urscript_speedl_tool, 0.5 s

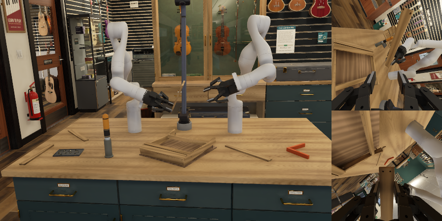R 3 387 1634, 90 41 -12, 38 -62 69, 31. L 211 315 1560, -93 34 12, -25 -85 46, 49. Camera 633, -1 24 97, 100 4 0

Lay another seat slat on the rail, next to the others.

speedl(in_tool([0.023, -0.039, -0.019, 0.46, 0.57, -0.10]), a=5) # right
rq_move(190) # right
speedl(in_tool([-0.081, -0.078, -0.081, 0.50, -0.15, -0.49]), a=5) # left
rq_move(110) # left
